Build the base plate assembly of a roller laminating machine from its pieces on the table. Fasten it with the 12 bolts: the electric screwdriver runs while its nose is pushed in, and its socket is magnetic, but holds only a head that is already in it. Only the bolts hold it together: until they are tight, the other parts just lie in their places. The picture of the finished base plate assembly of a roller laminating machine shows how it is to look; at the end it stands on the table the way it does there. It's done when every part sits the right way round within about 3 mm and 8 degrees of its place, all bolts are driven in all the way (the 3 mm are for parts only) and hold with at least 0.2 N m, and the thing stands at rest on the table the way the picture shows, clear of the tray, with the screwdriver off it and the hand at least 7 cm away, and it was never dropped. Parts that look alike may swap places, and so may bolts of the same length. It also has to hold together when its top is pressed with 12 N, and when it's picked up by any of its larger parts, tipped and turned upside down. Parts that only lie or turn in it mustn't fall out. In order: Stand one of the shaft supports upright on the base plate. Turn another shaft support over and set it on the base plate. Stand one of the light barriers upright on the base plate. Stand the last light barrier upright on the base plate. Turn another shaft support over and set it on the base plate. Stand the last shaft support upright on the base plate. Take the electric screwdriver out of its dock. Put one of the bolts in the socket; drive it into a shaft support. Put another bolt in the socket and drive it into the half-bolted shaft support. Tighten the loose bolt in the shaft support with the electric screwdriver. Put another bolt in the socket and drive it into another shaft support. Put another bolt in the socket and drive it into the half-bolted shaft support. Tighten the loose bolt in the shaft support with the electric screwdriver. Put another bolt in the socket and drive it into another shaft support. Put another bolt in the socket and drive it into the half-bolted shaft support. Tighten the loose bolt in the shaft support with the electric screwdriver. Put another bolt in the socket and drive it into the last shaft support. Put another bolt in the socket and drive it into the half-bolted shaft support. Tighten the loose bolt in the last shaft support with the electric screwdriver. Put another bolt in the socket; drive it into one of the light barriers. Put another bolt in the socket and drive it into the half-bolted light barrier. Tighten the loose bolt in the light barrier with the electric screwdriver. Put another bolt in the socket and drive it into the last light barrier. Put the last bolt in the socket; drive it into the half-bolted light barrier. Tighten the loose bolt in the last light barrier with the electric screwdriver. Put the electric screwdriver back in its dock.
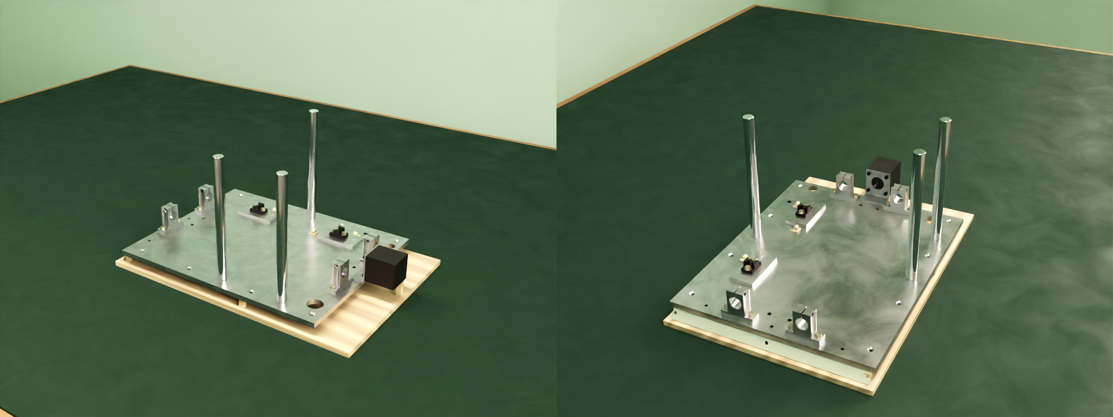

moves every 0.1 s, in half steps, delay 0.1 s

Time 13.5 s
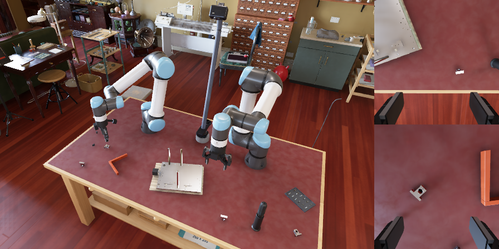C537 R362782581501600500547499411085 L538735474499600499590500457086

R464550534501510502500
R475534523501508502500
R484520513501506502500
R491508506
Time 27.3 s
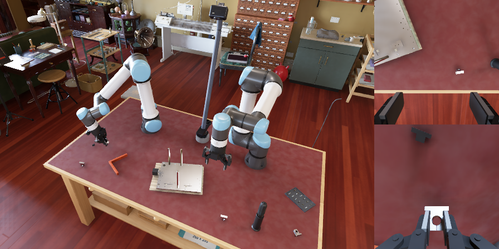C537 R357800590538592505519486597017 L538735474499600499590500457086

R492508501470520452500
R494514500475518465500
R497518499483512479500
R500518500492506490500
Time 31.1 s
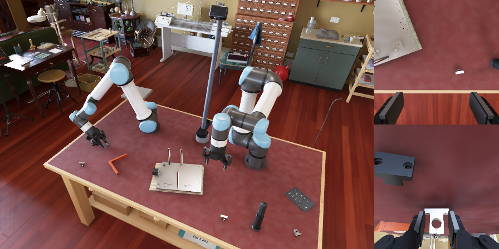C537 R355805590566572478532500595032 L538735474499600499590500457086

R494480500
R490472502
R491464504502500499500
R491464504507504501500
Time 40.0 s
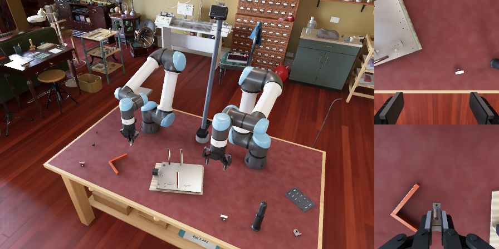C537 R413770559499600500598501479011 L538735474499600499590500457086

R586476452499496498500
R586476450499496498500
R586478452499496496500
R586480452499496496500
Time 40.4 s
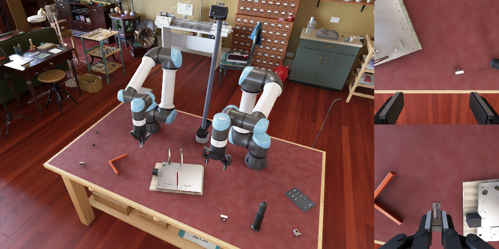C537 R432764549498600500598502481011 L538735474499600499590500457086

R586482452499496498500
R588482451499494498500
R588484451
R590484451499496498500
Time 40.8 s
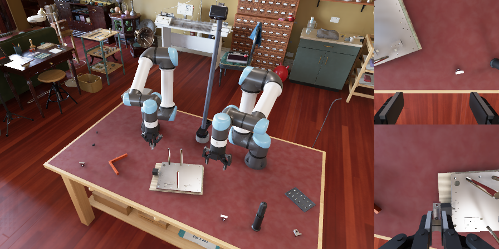C537 R451760539499600500599501485011 L538735474499600499590500457086

R589486449499496498500
R586488450499496498500
R579490455499496498500
R567492462
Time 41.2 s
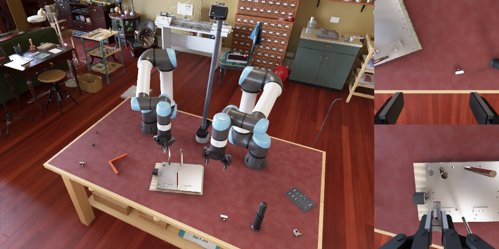C537 R471756528499600500599501488011 L538735474499600499590500457086

R551496471499498498500
R533498480
R517500489
hold
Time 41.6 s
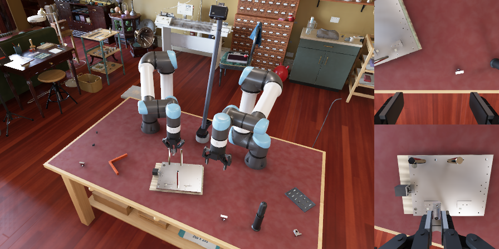C537 R482755522499600500599501489011 L538735474499600499590500457086

hold
hold
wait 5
R498500501
R493506503
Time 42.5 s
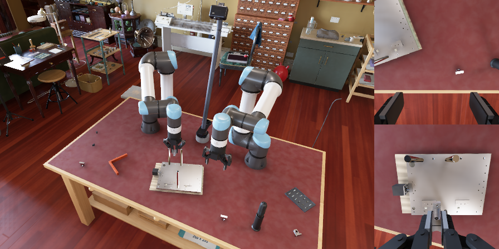C537 R483755521499600499599500489011 L538735474499600499590500457086

R483514507
R472528511
R463540515
R453556517500498500500
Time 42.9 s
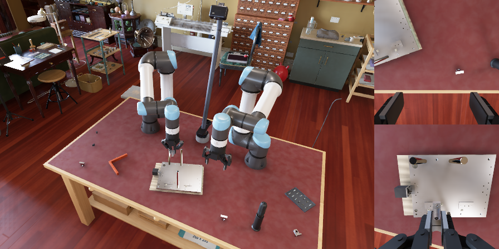C537 R480758523500600500599500489011 L538735474499600499590500457086

R450570520
R454578519500500500500
R459580516
R467578513500500500500
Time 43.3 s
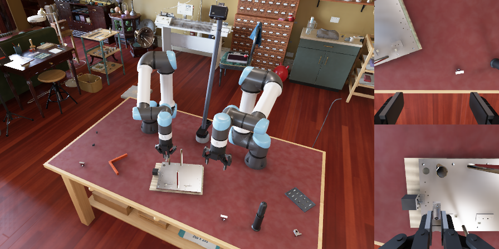C537 R469773526500600500600500490011 L538735474499600499590500457086

R474570510
R483560507
R491554504
R496540501
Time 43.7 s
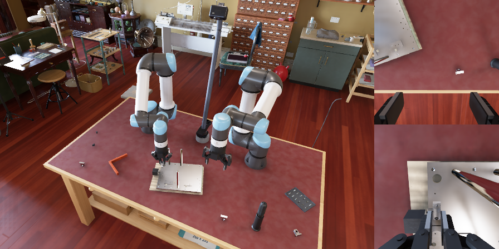C537 R463789529501600500600500490011 L538735474499600499590500457086

R498528501
R500516500
R501512502
hold
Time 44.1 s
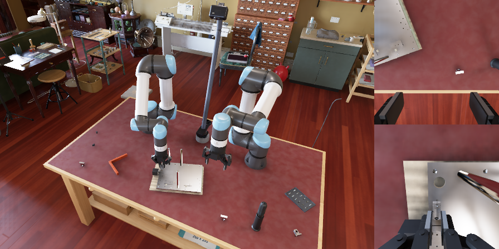C537 R463796529500600500600500490011 L538735474499600499590500457086

hold
hold
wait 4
R500504500
R500506500
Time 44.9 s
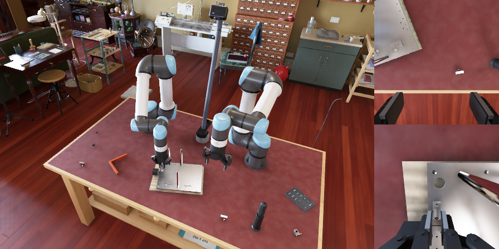C537 R463796529500600500600500490011 L538735474499600499590500457086

R500508500
R500508500
R500508500
hold
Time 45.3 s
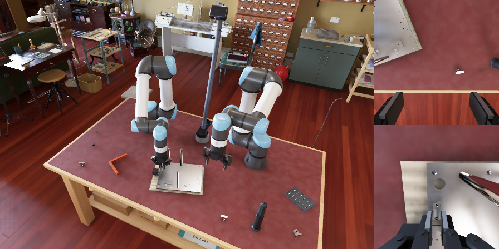C537 R463798529500600500600500490011 L538735474499600499590500457086

hold
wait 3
R500502500500500500515
R500502500500500500511
hold
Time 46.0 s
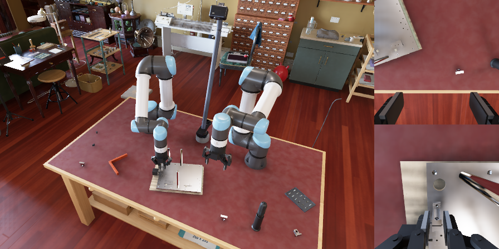C537 R463798529500600500600500490027 L538735474499600499590500457086

hold
hold
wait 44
R500498500
R500494500
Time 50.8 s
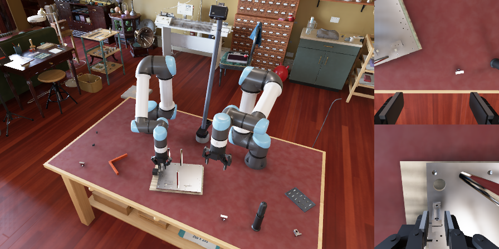C537 R463798529500600500600500490022 L538735474499600499590500457086

R502486499
R500476500
R497468499500500500504
R489462500500502500500
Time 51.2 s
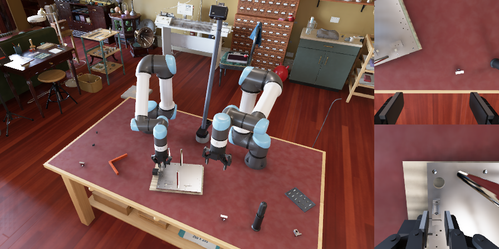C537 R463794529500600500600500490022 L538735474499600499590500457086

R477462503500504500500
R458470502500508500500
R437480504502512499510
R417490508502516499500
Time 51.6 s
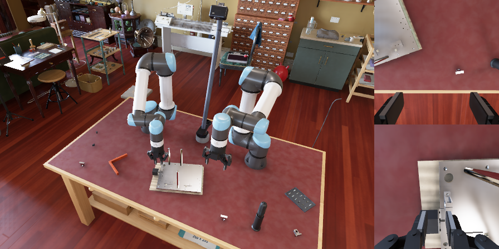C537 R456787530500600500599499486034 L538735474499600499590500457086

R400498510500520500508
R396502510501522502500
R397504507501520502509
R395504508501520502500
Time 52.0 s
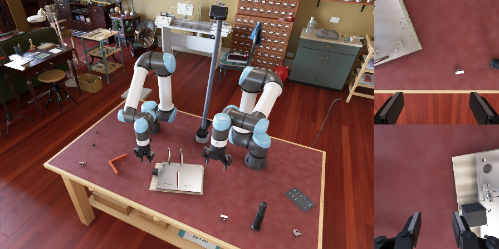C537 R434787531501600500596499471051 L538735474499600499590500457086

R396504510501520502509
R396504510501520502500
R395504508501522502508
R395504508501522502500
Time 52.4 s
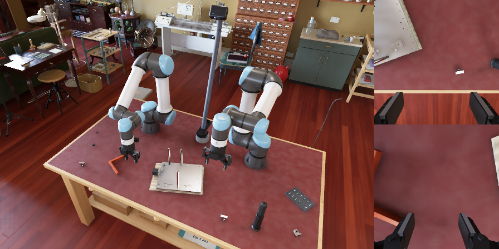C537 R411788534501600500590499457068 L538735474499600499590500457086

R395504508501520502508
R395506508501520502500
R395508508501522502507
R393506507499522503500
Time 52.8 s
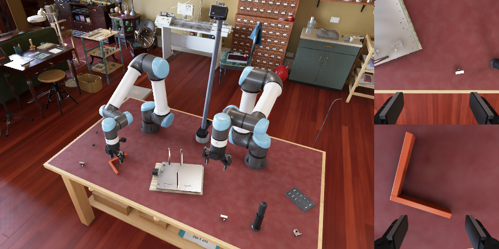C537 R388788536501600500582499443083 L538735474499600499590500457086

R393504507499520503500
R395504508501520502500
R395506508501520502500
R393508509501522502500
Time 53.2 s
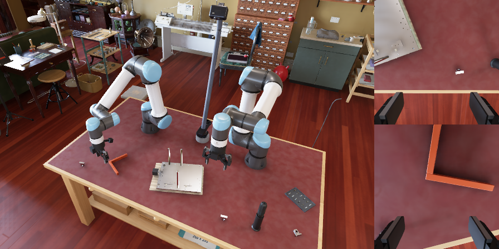C537 R364790537501600500572499430083 L538735474499600499590500457086

R398506509501520502500
R397508507501520502500
R403508507501520502500
R412508507501518502500
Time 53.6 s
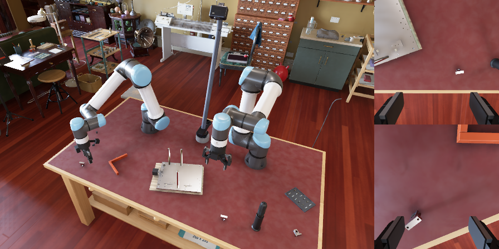C537 R341791539501600500560500420083 L538735474499600499590500457086

R425504507498514501500
R452502504498510501500
R471502503
R487500501501502502500
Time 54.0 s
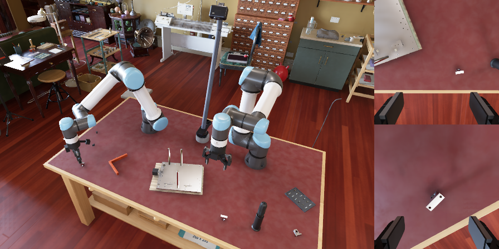C537 R327792541501600500552499414083 L538735474499600499590500457086

R497500499
hold
hold
hold
hold
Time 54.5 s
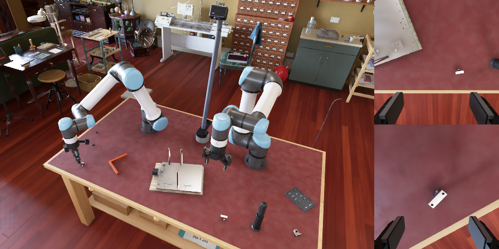C537 R326792541500600500551500414083 L538735474499600499590500457086

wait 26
R499500498504496499500
R500500496507492497492
R503500492516484491500
R504502488523476487490
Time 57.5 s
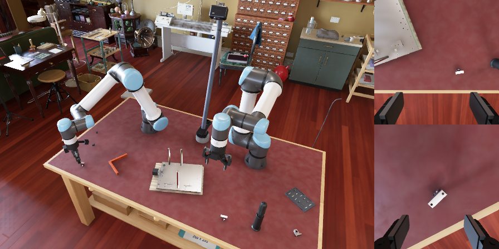C537 R327792540502600504555503417076 L538735474499600499590500457086

R502502484531466481500
R501502482538460476492
R503500480539456474500
R502500478539454474496
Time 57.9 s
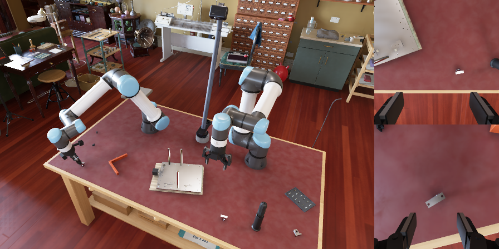C537 R327792536512595530576511436056 L538735474499600499590500457086

R500502478538456472500
R501504480538458472500
R502508488533462474500
R503512497524470479500
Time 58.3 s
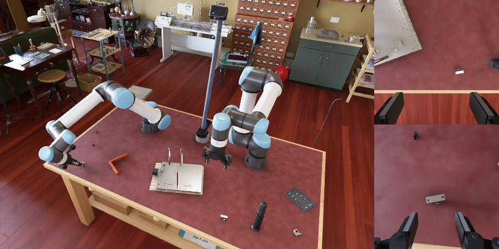C537 R327793532515580559594507467052 L538735474499600499590500457086

R503516503518480486500
R503516507512488493500 L500500500
R501512508
R503510507502498499500
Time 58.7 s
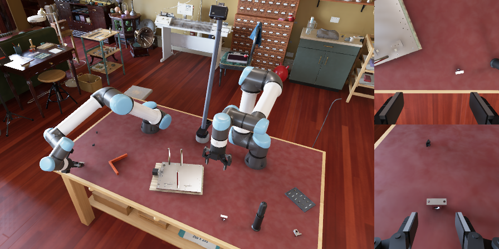C537 R328796533513571569598501480052 L538735474499600499591500457086

hold
hold
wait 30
R499502503
R500504504
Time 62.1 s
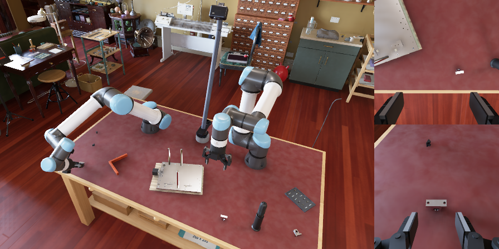C537 R328797534513571569598501481052 L538735474499600499590500457086

R502508510
R503514514
R502518516
R503518518
